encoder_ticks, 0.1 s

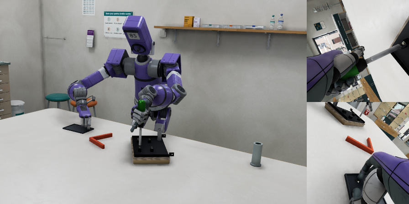R joints 76 47 -48 100 63 -55 -4, 570 -144 762, 7 7 -100, 72 69 10, 13, tips 17 25 105, 18 62 108, 6 43 74, -10 40 66. L joints 100 25 -47 56 9 -44 -36, 827 306 931, 59 73 -33, -75 65 10, 0, tips 66 -95 79, 21 -31 72, 5 -28 60, -10 -25 54. Torso joints 312. Base. Camera 2004 725 1324, -92 -31 -23, -33 94 4
2917,2580,1497,3190,2770,1418,1997,13,17,25,105,18,62,108,6,43,74,-10,40,66,3185,2332,1513,2689,2146,1553,1641,0,66,-95,79,21,-31,72,5,-28,60,-10,-25,54,312,0,0,2048

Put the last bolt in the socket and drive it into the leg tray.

2907,2583,1497,3187,2771,1431,1990,16,17,22,106,18,62,108,6,43,74,-10,41,66,3212,2312,1510,2630,2166,1575,1616,0,65,-95,80,22,-31,66,5,-32,59,-11,-29,51,312,0,0,2048
